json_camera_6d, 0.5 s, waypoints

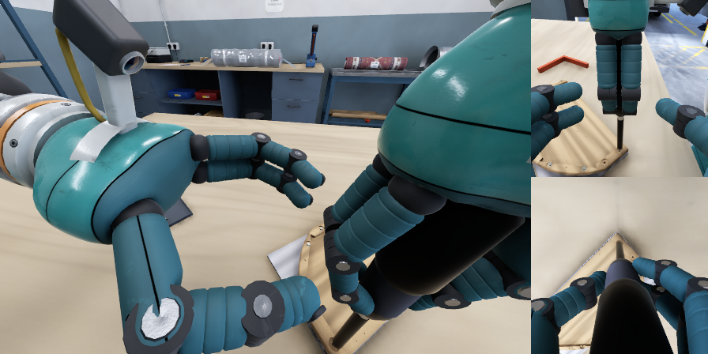R 88 78 126, -7 84 55, -98 -17 14, 18, tips 0 -17 144, 12 19 146, -12 17 146. L 25 32 113, 95 32 -2, -21 58 -79, 62, tips 0 40 139, 12 -39 140, -12 -39 140. Base. Head 12 36. Camera 297, 0 -81 -59
{"right": {"position": [0.088, 0.078, 0.126], "rotation": [-0.206, 0.523, -0.827, -0.976, -0.167, 0.138], "gripper": 0.018, "thumb": [0.000, -0.017, 0.144], "index": [0.012, 0.019, 0.146], "middle": [-0.012, 0.017, 0.146]}, "left": {"position": [0.025, 0.032, 0.113], "rotation": [0.243, -0.753, -0.611, -0.206, 0.576, -0.791], "gripper": 0.062, "thumb": [0.000, 0.040, 0.139], "index": [0.012, -0.039, 0.140], "middle": [-0.012, -0.039, 0.140]}, "base": [0.000, 0.000, 0.000], "head": [0.205, 0.629]}

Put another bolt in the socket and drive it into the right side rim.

{"right": {"position": [0.088, 0.075, 0.124], "rotation": [-0.206, 0.524, -0.827, -0.976, -0.167, 0.138], "gripper": 0.004, "thumb": [0.000, 0.012, 0.128], "index": [0.012, -0.007, 0.135], "middle": [-0.012, -0.004, 0.137]}, "left": {"position": [0.025, 0.032, 0.113], "rotation": [0.243, -0.753, -0.611, -0.206, 0.576, -0.791], "gripper": 0.062, "thumb": [0.000, 0.040, 0.139], "index": [0.012, -0.039, 0.140], "middle": [-0.012, -0.039, 0.140]}, "base": [0.000, 0.000, 0.000], "head": [0.204, 0.629]}
